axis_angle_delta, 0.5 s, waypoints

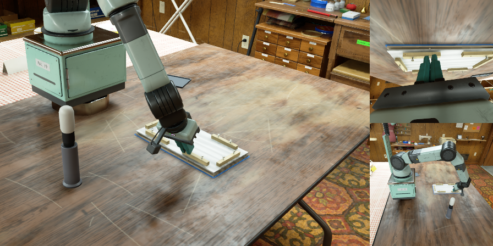R 505 -26 49, -9 54 -84, -98 -20 -2, 6. Camera 1155 -823 655, -57 68 -46, 75 66 5

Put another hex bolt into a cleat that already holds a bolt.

position: 0.0 0.0 -0.3; rotation: 0.52 -0.83 -0.20 0.3; gripper: 0.0
